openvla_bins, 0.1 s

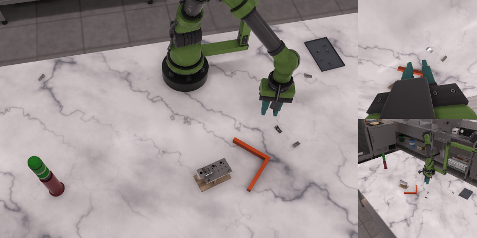R 287 -28 1162, -1 58 81, 99 9 -5, 26. Camera 1096, 0 -50 -86

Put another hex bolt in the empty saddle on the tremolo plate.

143 117 136 126 119 113 70
